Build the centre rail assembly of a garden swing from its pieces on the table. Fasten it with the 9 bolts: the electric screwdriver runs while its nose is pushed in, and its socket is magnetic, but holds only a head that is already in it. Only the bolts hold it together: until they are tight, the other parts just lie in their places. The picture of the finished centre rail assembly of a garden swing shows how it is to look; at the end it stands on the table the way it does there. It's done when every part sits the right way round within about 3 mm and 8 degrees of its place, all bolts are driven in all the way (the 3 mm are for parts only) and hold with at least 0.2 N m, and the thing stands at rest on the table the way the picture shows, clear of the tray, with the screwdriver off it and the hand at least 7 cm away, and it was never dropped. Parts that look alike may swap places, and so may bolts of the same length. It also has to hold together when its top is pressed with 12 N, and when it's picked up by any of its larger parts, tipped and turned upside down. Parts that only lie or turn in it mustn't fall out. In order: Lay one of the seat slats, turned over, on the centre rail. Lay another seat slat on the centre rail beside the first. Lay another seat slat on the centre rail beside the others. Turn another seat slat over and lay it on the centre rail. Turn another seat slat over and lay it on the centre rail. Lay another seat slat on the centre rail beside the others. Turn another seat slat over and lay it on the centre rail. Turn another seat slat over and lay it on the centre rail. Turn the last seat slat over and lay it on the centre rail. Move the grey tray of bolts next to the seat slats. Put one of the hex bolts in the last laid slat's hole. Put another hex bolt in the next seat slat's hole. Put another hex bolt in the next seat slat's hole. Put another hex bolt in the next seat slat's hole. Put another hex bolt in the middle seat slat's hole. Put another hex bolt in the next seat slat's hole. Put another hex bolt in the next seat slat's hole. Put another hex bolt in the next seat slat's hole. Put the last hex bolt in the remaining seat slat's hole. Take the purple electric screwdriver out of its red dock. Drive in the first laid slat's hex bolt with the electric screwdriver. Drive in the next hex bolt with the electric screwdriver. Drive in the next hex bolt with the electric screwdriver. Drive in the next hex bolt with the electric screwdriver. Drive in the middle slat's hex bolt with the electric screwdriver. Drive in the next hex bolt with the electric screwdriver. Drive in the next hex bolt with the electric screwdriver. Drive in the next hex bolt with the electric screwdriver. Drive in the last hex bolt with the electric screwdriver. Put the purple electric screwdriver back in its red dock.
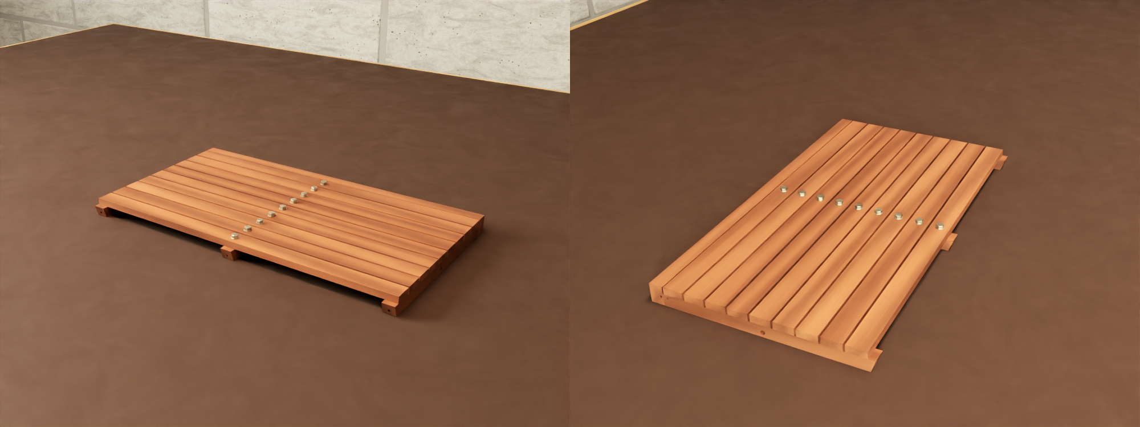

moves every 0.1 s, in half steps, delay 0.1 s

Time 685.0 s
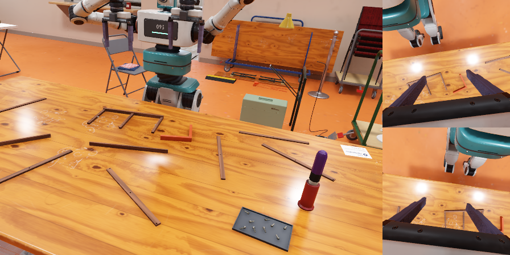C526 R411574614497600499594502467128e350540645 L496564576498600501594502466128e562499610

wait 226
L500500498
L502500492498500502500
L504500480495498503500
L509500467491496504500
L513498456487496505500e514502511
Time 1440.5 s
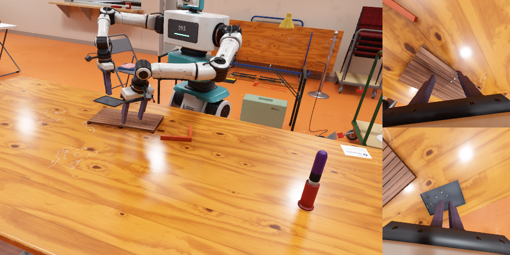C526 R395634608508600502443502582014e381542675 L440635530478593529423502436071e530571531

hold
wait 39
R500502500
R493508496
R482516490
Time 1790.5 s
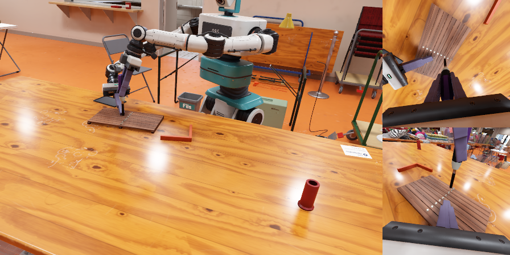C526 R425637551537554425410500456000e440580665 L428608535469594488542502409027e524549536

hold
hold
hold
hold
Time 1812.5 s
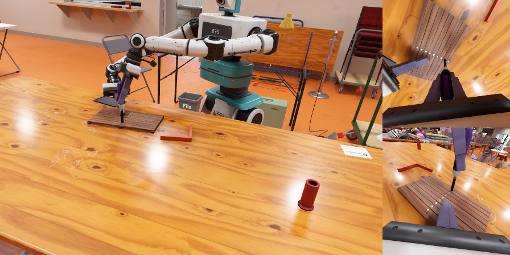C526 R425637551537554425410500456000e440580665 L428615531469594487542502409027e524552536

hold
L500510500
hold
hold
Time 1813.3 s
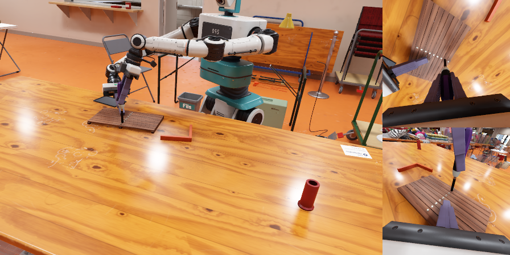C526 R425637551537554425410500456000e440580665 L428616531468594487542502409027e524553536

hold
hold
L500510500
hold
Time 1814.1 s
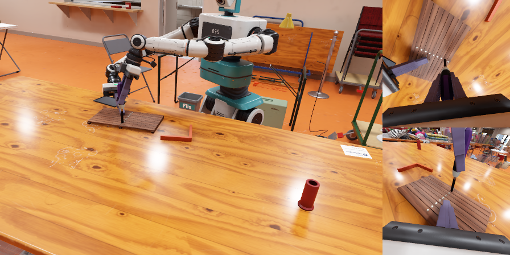C526 R425637551537554425410500456000e440580665 L428616531468594487542502409027e524553536

hold
hold
hold
L500510500
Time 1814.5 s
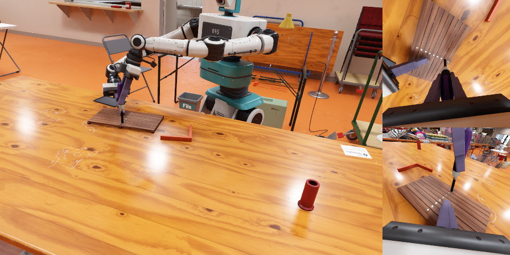C526 R425637551537554425410500456000e440580665 L428616531468594487542502409027e524553536

hold
hold
hold
hold
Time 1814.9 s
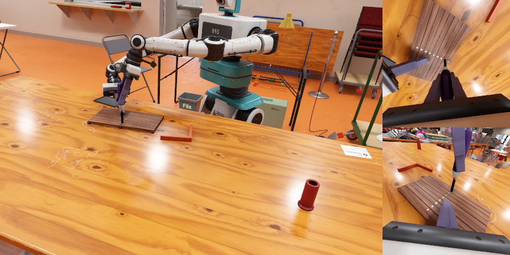C526 R425637551537554425410500456000e440580665 L428616531469594487543502410027e524553536

hold
hold
L500510500
hold
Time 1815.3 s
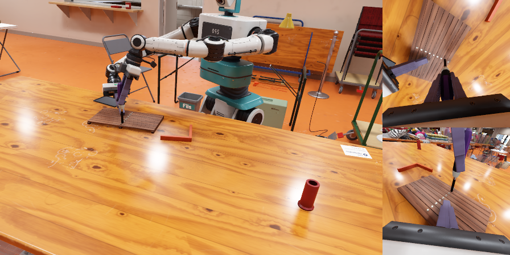C526 R425637551537554425410500456000e440580665 L428616531468594487542502409027e524553536

hold
hold
hold
hold
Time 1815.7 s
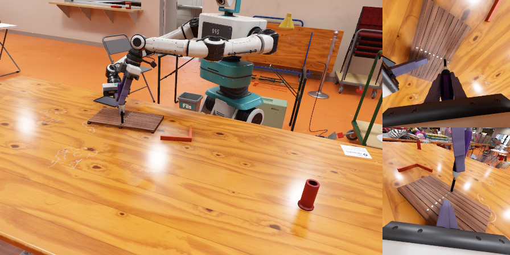C526 R425637551537554425410500456000e440580665 L428616531468594487542502409027e524553536

hold
hold
hold
hold
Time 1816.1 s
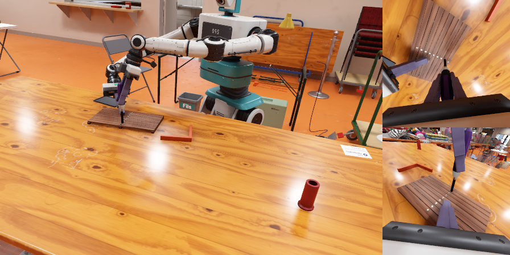C526 R425637551537554425410500456000e440580665 L428616531468594487542502409027e524553536

hold
L500508500
L500502500
L500494500
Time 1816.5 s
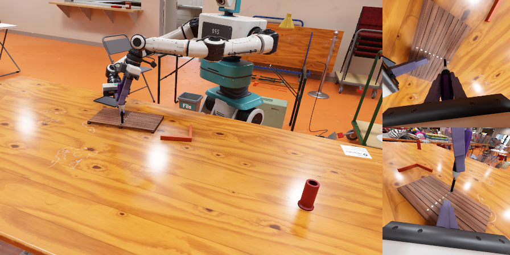C526 R425637551537554425410500456000e440580665 L428616531468594487542502409027e524553536

L500488500
L498478498
L497470493
L495470487
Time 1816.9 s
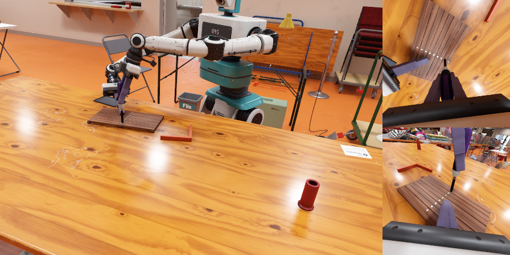C526 R425637551537554424410500456000e440579665 L428614531469594488542503409027e524552536

L495480485
L495484483
L497488487
L497492493
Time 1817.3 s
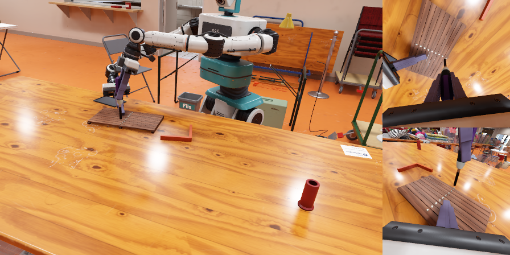C526 R425637551537554425410500456000e440579665 L427609527469594488542502409027e523549537

hold
L498500500
hold
hold
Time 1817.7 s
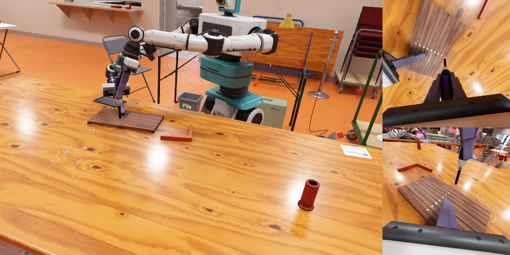C526 R425637551537554425410500456000e440580665 L427608527469594488542502409027e523548538

hold
hold
hold
hold
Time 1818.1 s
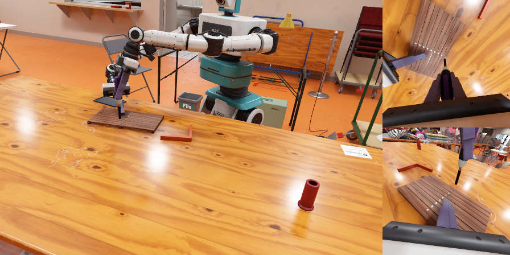C526 R425637551537554425410500456000e440580665 L427608527469594487542502409027e523548538

hold
hold
hold
hold
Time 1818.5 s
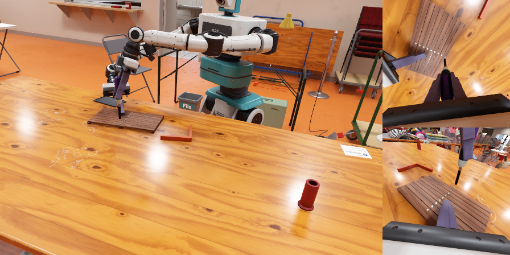C526 R425637551537554425410500456000e440580665 L427608527469594488542502409027e523548538

hold
hold
hold
hold
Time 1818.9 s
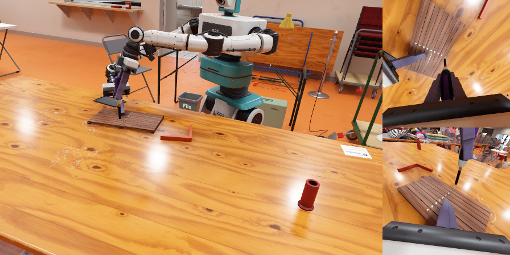C526 R425637551537554425410500456000e440580665 L427608527469594488542502409027e523548538

hold
hold
hold
hold
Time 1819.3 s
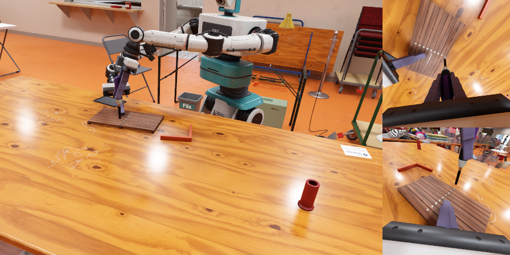C526 R425637551537554425410500456000e440580665 L427608527469594488542502409027e523548538

hold
hold
hold
hold
